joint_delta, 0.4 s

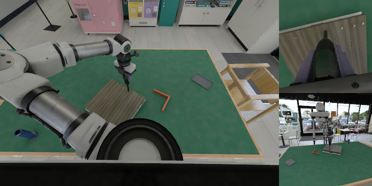R joints -68 108 100 117 78 74 -13, 669 82 191, 0 1 -100, -54 -84 -1, 34. Torso joints 683. Base. Camera 238 0 700, 54 0 -84, 1 -100 0

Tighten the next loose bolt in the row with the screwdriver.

R500496504499503497501490
